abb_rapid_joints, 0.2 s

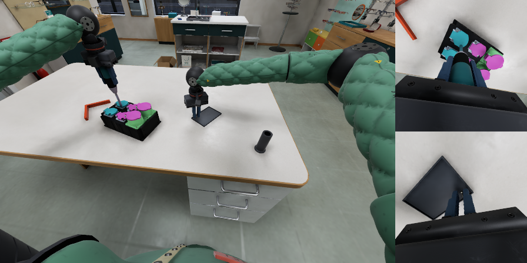R joints 97 18 -106 97 -86 76 -128, 742 90 25, 0 0 -100, -43 90 0, 11. L joints 79 69 -63 110 91 -107 40, 694 462 218, 0 1 -100, -1 -100 -1, 36. Torso joints 520. Base. Camera 143 14 520, 69 8 -72, 12 -99 0
T_ROB_R: MoveAbsJ [96.5,18.3,-105.5,97.4,-85.9,75.7,-127.7], vmax, fine, tool0;
T_ROB_R: g_MoveTo 11.3;
T_ROB_L: MoveAbsJ [79.4,68.9,-63.0,109.7,91.3,-107.4,39.6], vmax, fine, tool0;
T_ROB_L: g_MoveTo 35.6;
Set_torso [520.2];
Set_base [0.0,0.0,0.0];

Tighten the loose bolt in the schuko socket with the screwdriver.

T_ROB_L: MoveAbsJ [79.0,69.1,-63.0,109.8,91.2,-106.9,39.5], vmax, fine, tool0;
T_ROB_L: g_MoveTo 29.1;
Set_base [0.1,0.0,0.0];
